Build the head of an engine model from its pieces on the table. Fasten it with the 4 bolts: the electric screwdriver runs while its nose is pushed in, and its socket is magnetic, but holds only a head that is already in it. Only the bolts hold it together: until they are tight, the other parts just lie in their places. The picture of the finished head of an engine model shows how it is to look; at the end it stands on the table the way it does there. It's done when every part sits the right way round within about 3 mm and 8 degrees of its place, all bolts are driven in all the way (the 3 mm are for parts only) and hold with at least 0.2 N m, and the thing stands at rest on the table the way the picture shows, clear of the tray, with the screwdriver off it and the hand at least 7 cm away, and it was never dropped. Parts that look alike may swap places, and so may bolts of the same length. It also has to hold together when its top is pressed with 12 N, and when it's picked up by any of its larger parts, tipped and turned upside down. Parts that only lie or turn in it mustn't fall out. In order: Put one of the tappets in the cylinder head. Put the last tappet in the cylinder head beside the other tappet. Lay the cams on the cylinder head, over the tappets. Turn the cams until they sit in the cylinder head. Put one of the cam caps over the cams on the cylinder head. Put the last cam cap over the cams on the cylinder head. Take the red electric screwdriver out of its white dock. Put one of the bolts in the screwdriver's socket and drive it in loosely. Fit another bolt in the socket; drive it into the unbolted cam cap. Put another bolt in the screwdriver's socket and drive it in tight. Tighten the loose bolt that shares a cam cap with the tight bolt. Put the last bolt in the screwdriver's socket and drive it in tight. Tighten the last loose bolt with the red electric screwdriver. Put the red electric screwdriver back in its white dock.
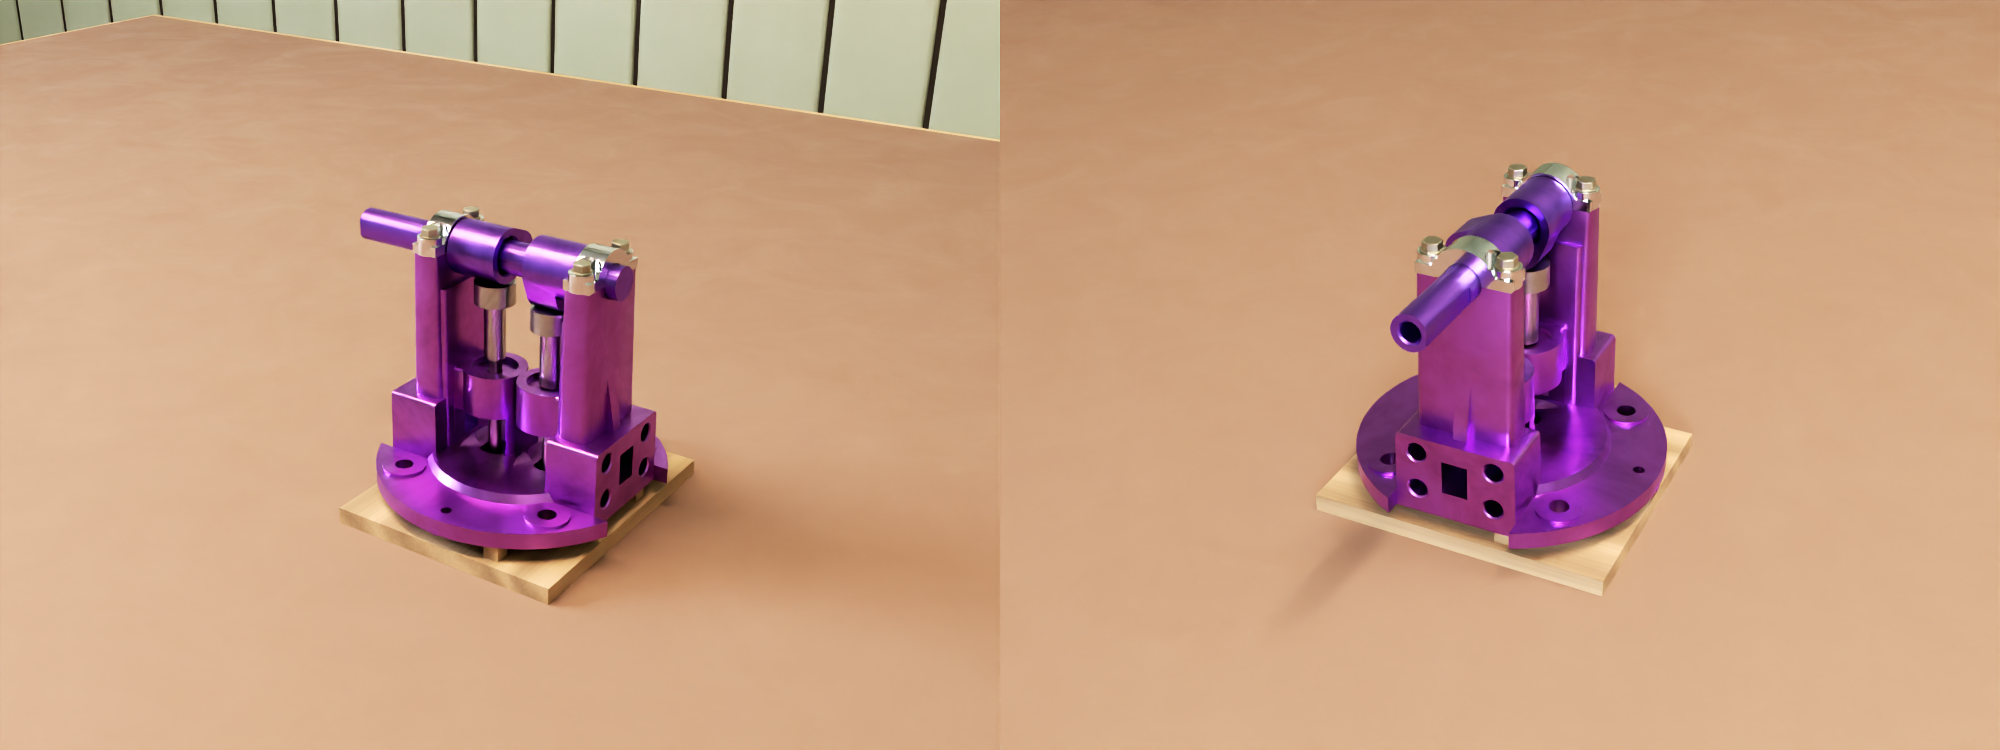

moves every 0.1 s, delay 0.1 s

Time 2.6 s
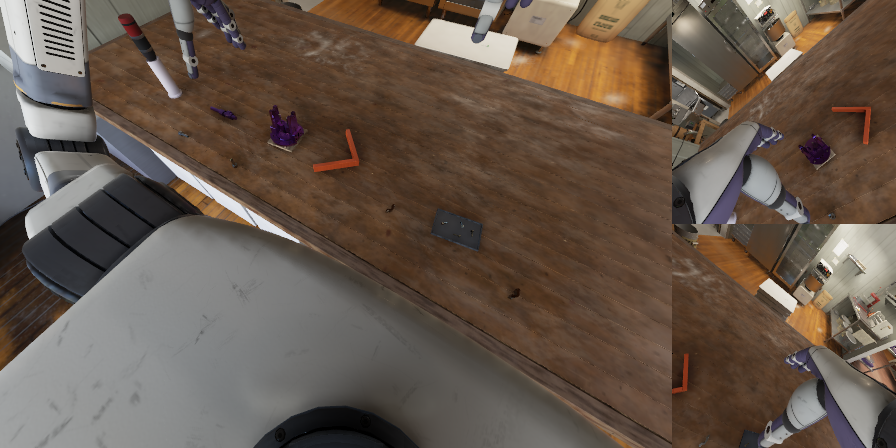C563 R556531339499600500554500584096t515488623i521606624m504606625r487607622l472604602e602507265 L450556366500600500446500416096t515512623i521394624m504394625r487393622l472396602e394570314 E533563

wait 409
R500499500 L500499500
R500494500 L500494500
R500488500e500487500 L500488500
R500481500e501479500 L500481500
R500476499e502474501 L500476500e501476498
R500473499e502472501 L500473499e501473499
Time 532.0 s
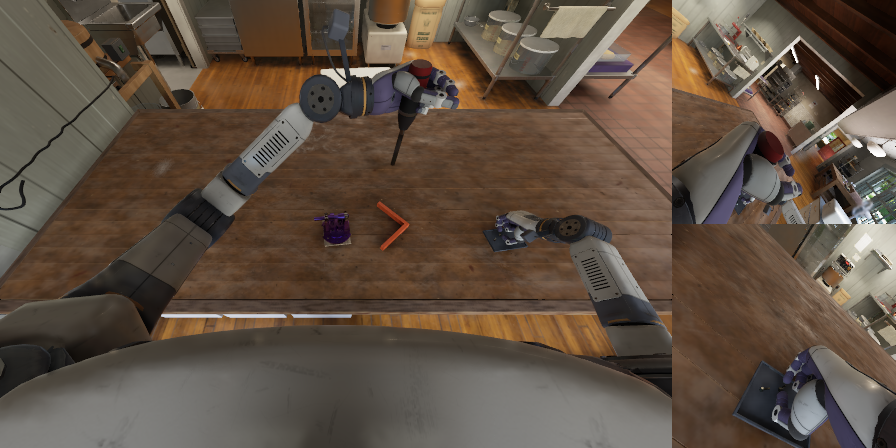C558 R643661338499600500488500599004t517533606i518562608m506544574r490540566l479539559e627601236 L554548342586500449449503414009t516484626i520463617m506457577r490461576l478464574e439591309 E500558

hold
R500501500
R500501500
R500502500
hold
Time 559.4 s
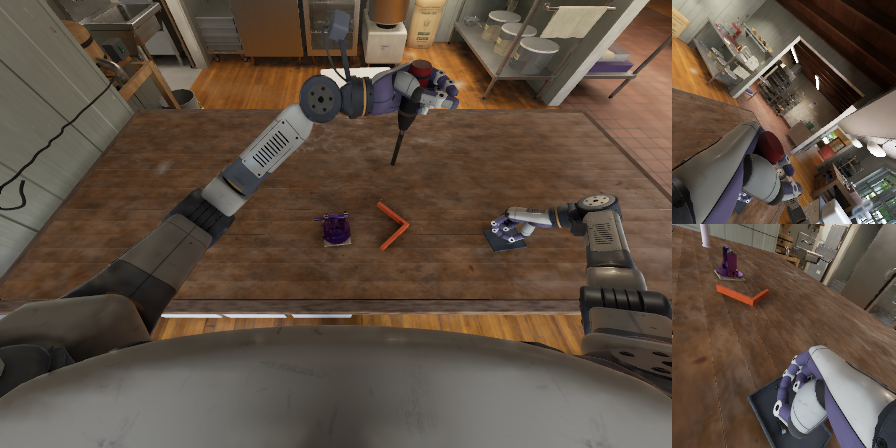C558 R636657335472594480432496574000t518538606i520551608m506543571r490541562l478540556e624598263 L554548342586500449449503414009t516484626i520463617m506457577r490461576l478464574e439591309 E500558

R478481505496505512500
R472479507495506515500
R468481507494506516500
R465484507494506516500
R463487508494506516500
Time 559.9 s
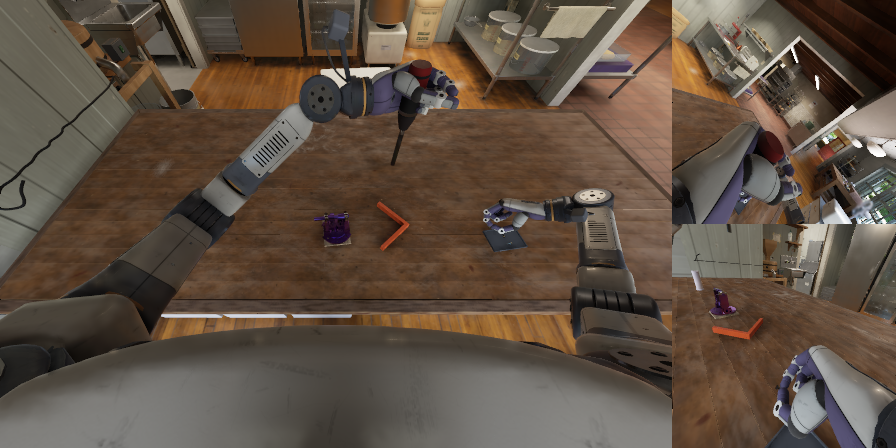C558 R622647338449583476442488580000t518538606i520551608m506543571r490541562l478540556e622600263 L554548342586500449449503414009t516484626i520463617m506457577r490461576l478464574e439591309 E500558

R462489508493506517500
R462490508493505517500
R463491508493505516500
R462491508492505516500
R461492507492505516500e484514498
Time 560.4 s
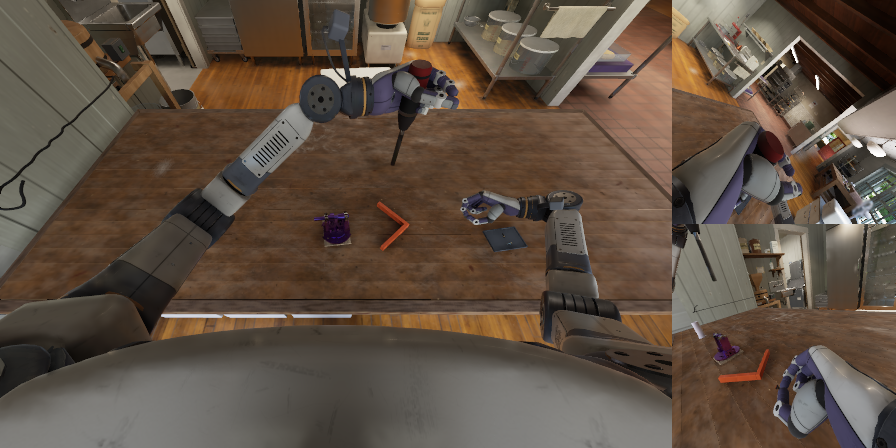C558 R601640342425560473455483588000t518538606i520551608m506543571r490541562l478540556e614608263 L554548342586500449449503414009t516484626i520463617m506457577r490461576l478464574e439591308 E500558

R461493507492504516500
R461494507492504516500
R460494508492504516500
R459495507491503516500
R460496506491503516500
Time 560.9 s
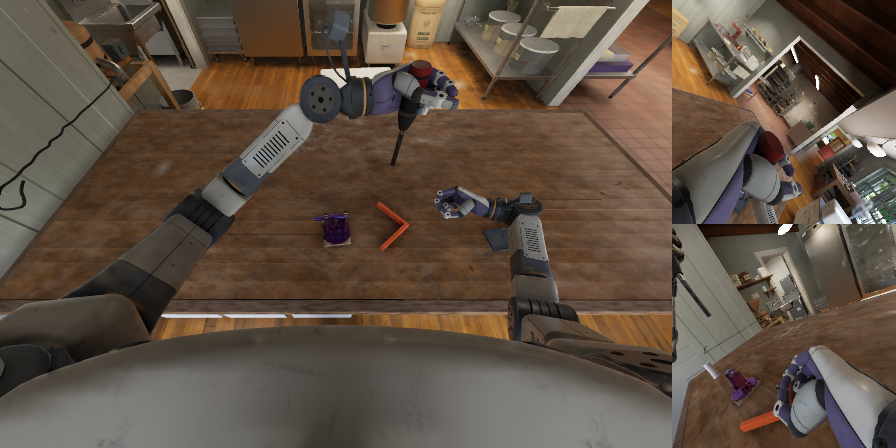C558 R579635347409531472466485593000t518538606i520551608m506543571r490541562l478540556e604616263 L554548342586500449449503414009t516484626i520463617m506457577r490461576l478464574e439591308 E500558

R461496505491502516500
R459495505491502516500
R458495505491502516500
R459495504491502516500
R459494503491501516500
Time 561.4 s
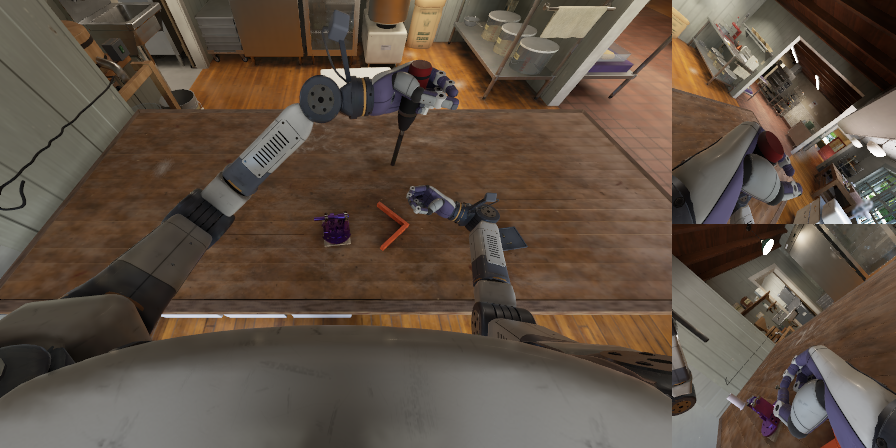C558 R557632350404498473473492596000t518538606i520551608m506543571r490541562l478540556e589623262 L554548342586500449449503414009t516484626i520463617m506457577r490461576l478464574e439591308 E500558

R461493501492500515500e479509494
R468492500494500511500e490507491
R475492498495501508500e496504491
R484492498
R492494498499500502500e504500496
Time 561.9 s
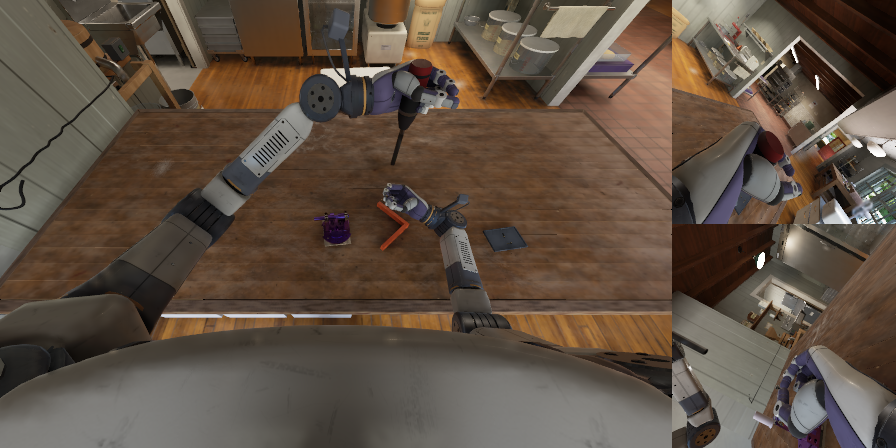C558 R539626350407474475475499597000t518538606i520551608m506543571r490541562l478540556e580627259 L554548342586500449449503414009t516484626i520463617m506457577r490461576l478464574e439591309 E500558

hold
hold
R500500500
hold
hold
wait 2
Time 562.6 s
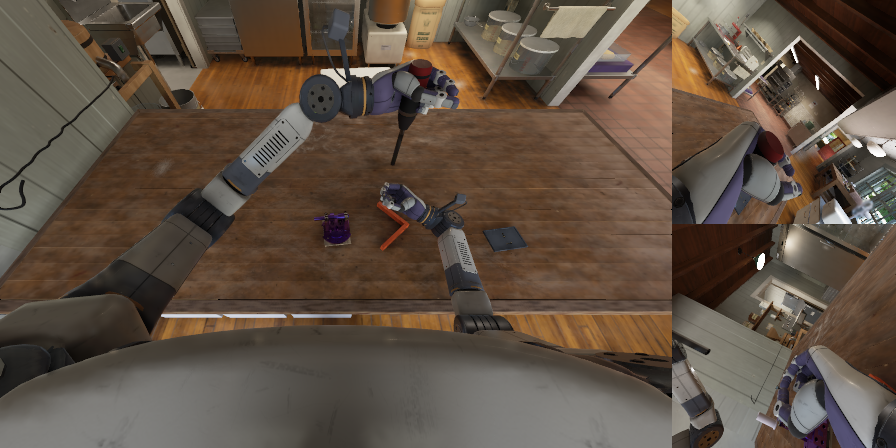C558 R538625350407473476475499597000t518538606i520551608m506543571r490541562l478540556e581627258 L554548342586500449449503414009t516484626i520463617m506457577r490461576l478464574e439591309 E500558

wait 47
R500500500500500499500
R500500500500500498500 L500504500
R501499500500500496500 L500509500
L500519500
R500500499500500498500 L499528499500501500500e498515490
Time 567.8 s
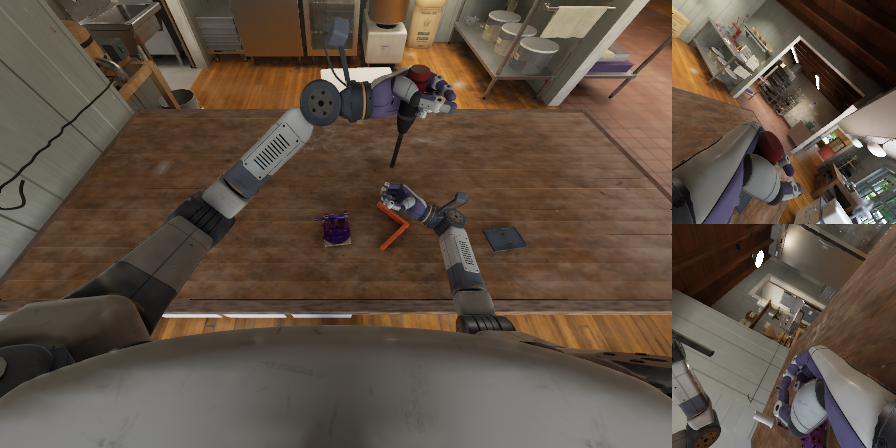C558 R538625350406477476475500597000t518538606i520551608m506543571r490541562l478540556e582627258 L554550342586500449449503414009t516484626i520463617m506457577r490461576l478464574e439592308 E500558

L499534499
L499536500
L500533499501501501500
R500499500 L500528499
L500521499
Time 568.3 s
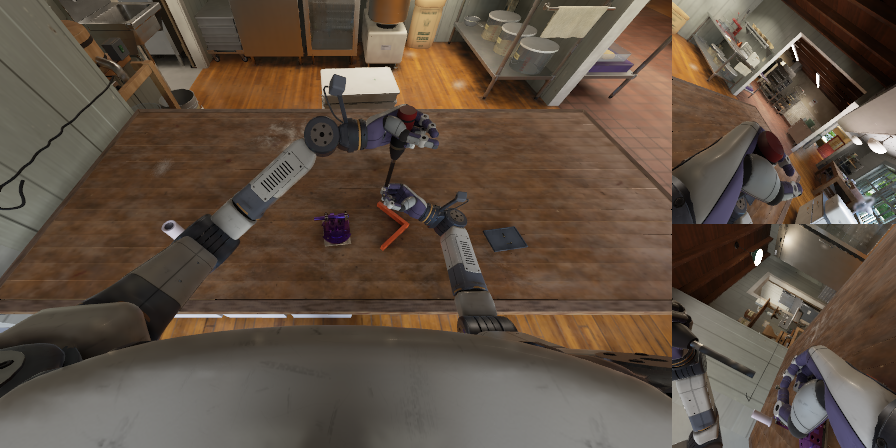C558 R538625350406478476475500597000t518538606i520551608m506543571r490541562l478540556e583627257 L554568341585499448448503415009t516484626i520463617m506457577r490461576l478464574e439602301 E500558

L500515499
L500509499
L500506500
hold
hold
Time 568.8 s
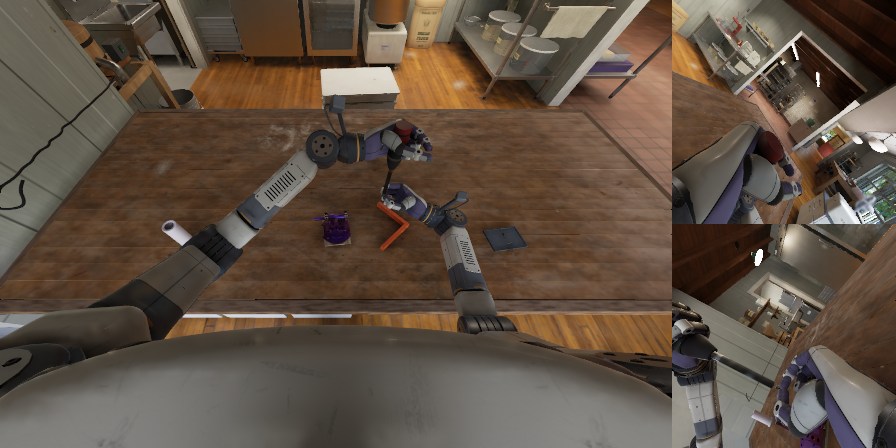C558 R538625350406478476475500597000t518538606i520551608m506543571r490541562l478540556e583627257 L554575341585499448448503415009t516484626i520463617m506457577r490461576l478464574e440606297 E500558

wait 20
R499499500
R499497500500499500500
R499497500
R500498500
R500498500
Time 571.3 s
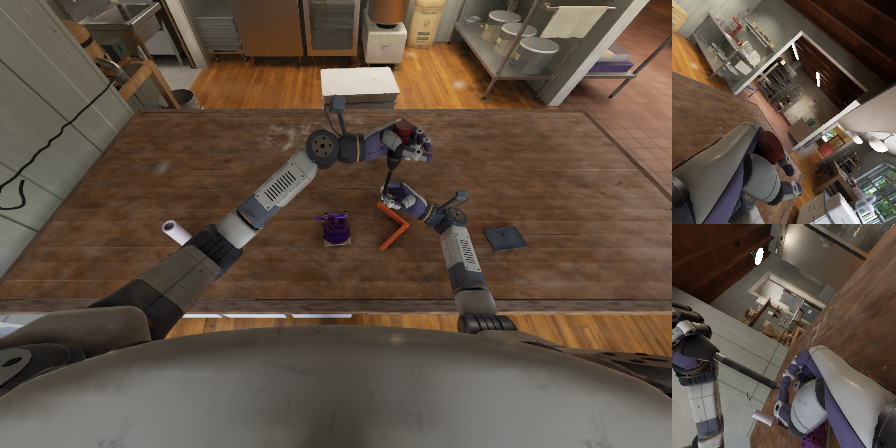C558 R538624350406478475474500597000t518538606i520551608m506543571r490541562l478540556e583627258 L554575341585500448448503415009t516484626i520463617m506457577r490461576l478464574e440606297 E500558

hold
R500499499
R501500499
hold
R500500501 L500500500
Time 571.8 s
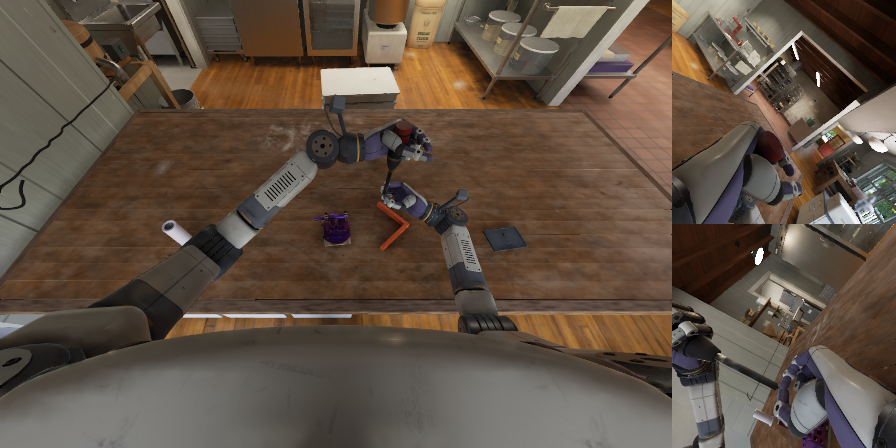C558 R538624350406478475474500597000t518538606i520551608m506543571r490541562l478540556e583627258 L554575341585499448448503415009t516484626i520463617m506457577r490461576l478464574e440606297 E500558

hold
R498499500
hold
R499500498
R500500499
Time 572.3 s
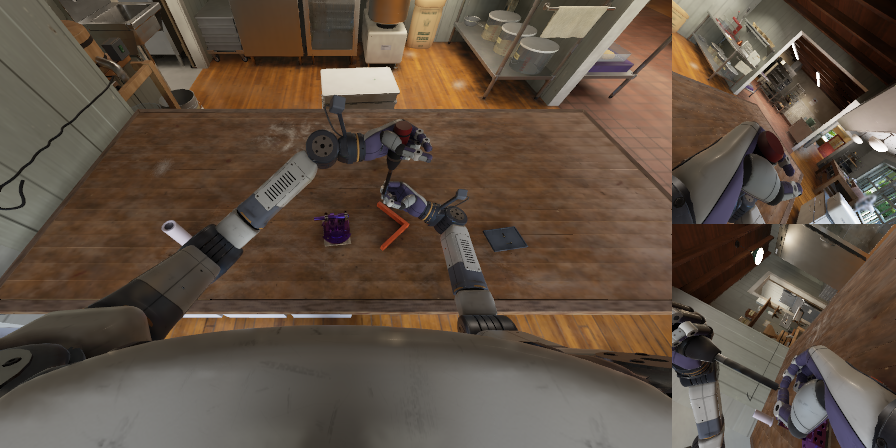C558 R538624350406478475474500597000t518538606i520551608m506543571r490541562l478540556e583627258 L554575342585500448448503415009t516484626i520463617m506457577r490461576l478464574e440606297 E500558

R501499500
hold
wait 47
R500500500
Rt501500500i500499500
Rt500498500i500502500
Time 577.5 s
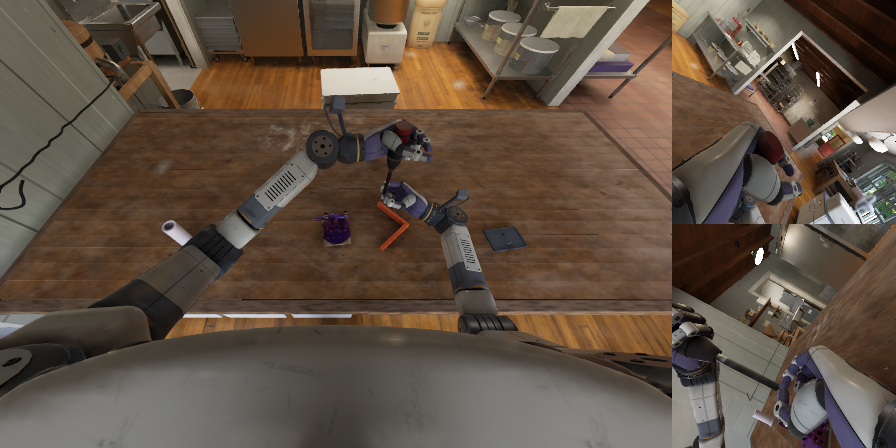C558 R538624350406478475474500597000t518538606i520551608m506543571r490541562l478540556e583627258 L554575342585499448448503415009t516484626i520463617m506457577r490461576l478464574e440606297 E500558

Rt500495501i500505500
Rt499494501i499510500m500500501r500500501l500500501
Rt500497500i499508500m500500502r500500502l500500502
Rt500499500i499505500m500500503
Ri499501500r500499502l500500502
R502501500r500499502
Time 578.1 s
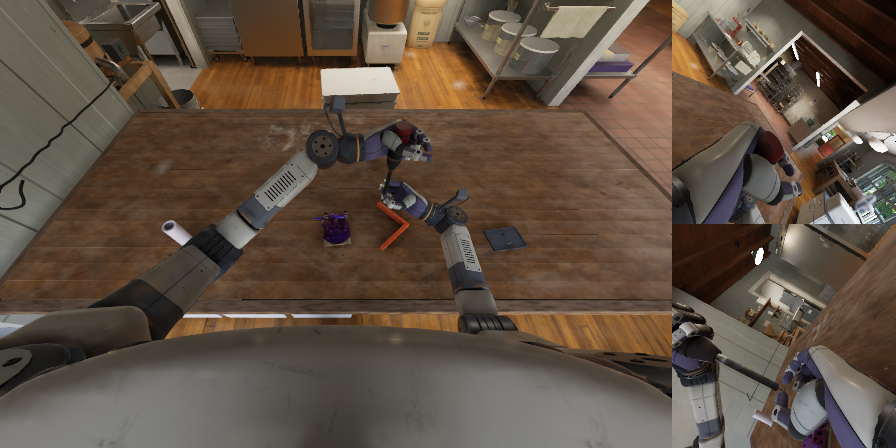C558 R538624350406478475474500597003t518533606i519561608m506543572r490541564l478540558e583627258 L554575342585500448448503415009t516484626i520463617m506457577r490461576l478464574e440606297 E500558

R505502501m500500501
R510502502
R515504504
R517505505501499499500t499505500i500495500 L496499499
R515505507503497498500 L489499498
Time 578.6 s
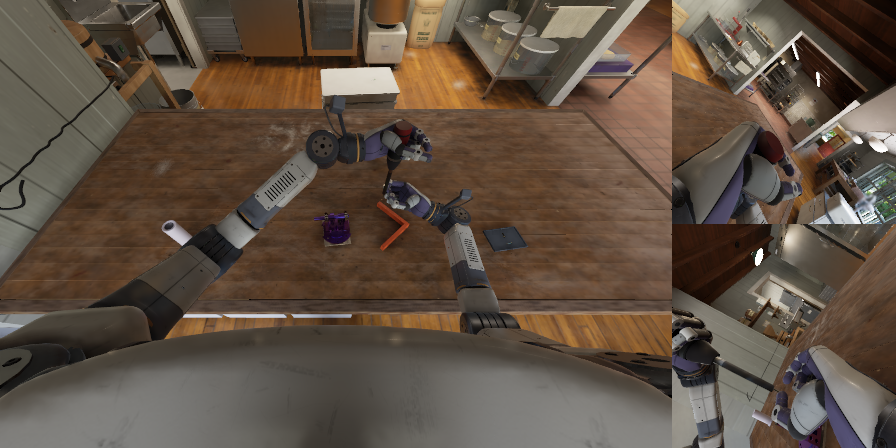C558 R542625351406478475474500597004t518533607i518561608m507543574r490540566l478540559e584626259 L554575342585500448448503415009t516484626i520463617m506457577r490461576l478464574e440606297 E500558

R508504508506495496500i501495500 L478498497
R497504509509492493500t500502500i501495500 L465498496500501500500
R488504508511491491500i501495500 L456498495e466502488
R482505506512490491500t500501500 L453499494
R479506504513489491500t500503500 L452501493
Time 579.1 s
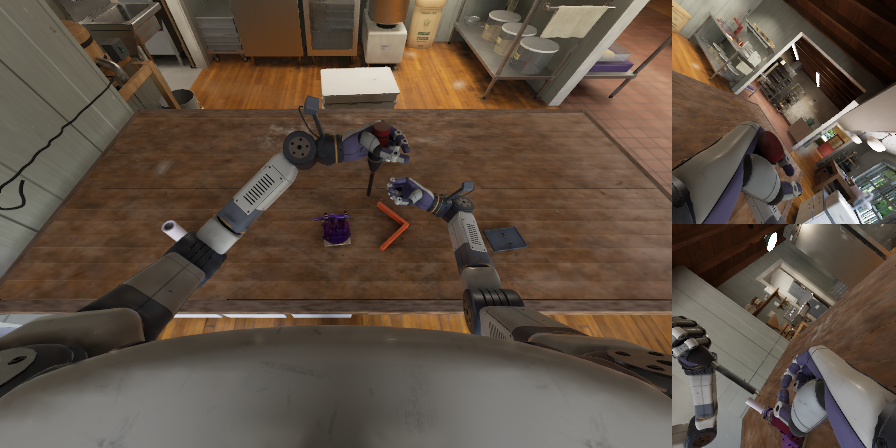C558 R544628355408490463463491593000t517538607i519553608m507543574r490540566l478540559e586621271 L540575340585499447447503415009t516484626i520463617m506457577r490461576l478464574e429607293 E500558

R479506504513489490500t500504500 L453505493
R479506503512490490500t500500499 L457512494
R478507503512490490500t501503498i501496498m500500499r500500499 L463519495
R479508502512489491500t501507495i501492495m500500497r500500497l501500498 L474522496
R479508502513489491500t502512493i502489492 L485522498
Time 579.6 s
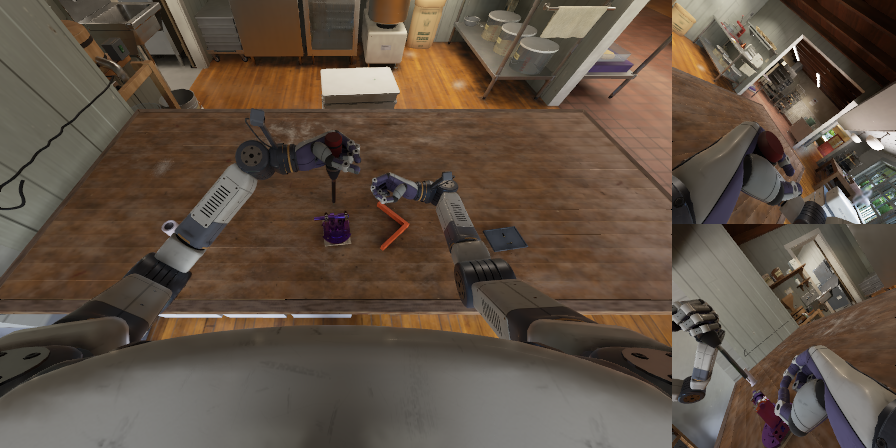C558 R533633356417516446444479580000t517539606i520552608m507543574r490540566l478540559e582614285 L517580337585499447448503415009t516484626i520463617m506457577r490461576l478464574e414610282 E500558

R479508501513490490500i502489493m500500497r500500497l501500497 L494517500
R479508500512490490500m500500497r500500497 L499510500
R479509500512489491500m500500497l500500498 L500505499
R479509500513489491500t502512493m500500497r500500497l500500498 L500502499
R479509499513490490500i502490493m500500497r500500497l500500498
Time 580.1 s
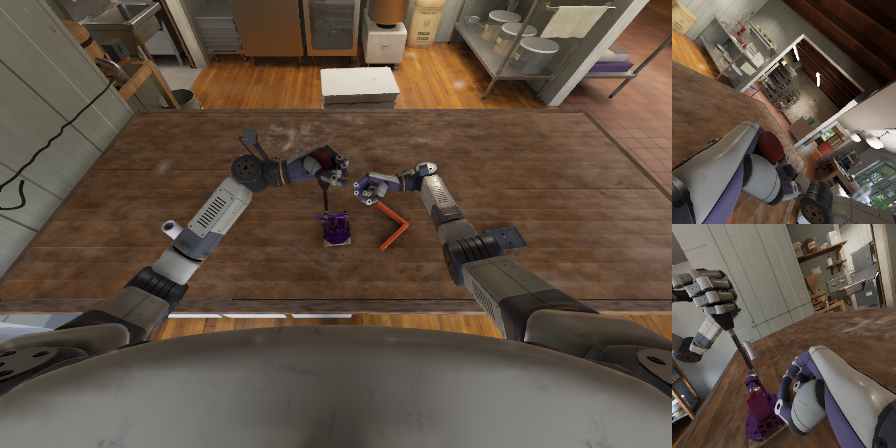C558 R522638356434543438425474561000t517540606i519550607m507543569r491540561l479540556e576607295 L512588336585499447447503415009t516484626i520463617m506457577r490461576l478464574e413613277 E500558

R480509499513490490500m500500497l500501498
R481510498513490491500m500500497r499501498l500501498
R481511498512490491500m500500497r499501498l500501498
R481513496512489490500m500501498l500501498
R483513496513489490500m500501498r500501499
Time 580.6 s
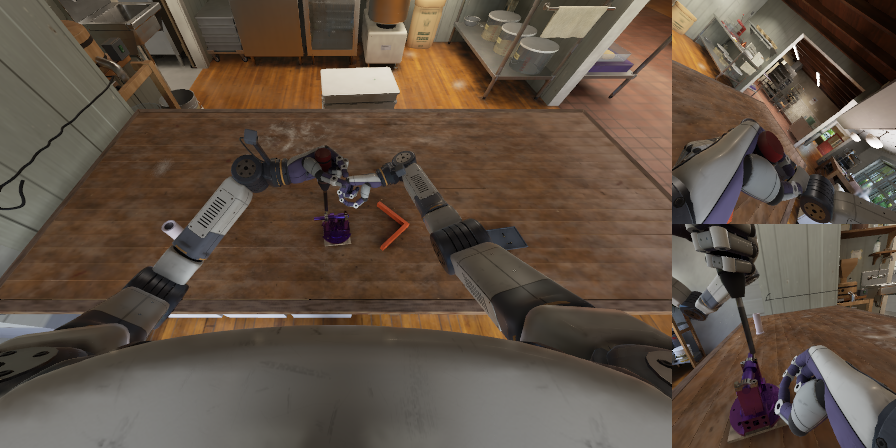C558 R512645356456567440411477540000t517540606i520550607m507544565r490541558l479541552e569603300 L512588336585499447447503415009t516484626i520463617m506457577r490461576l478464574e413613277 E500558

R485515496512491492500m500501499r500502499l500501499
R487516495510492493500
R491516494507494494500
R493514493504497497500
R496512493502499499500
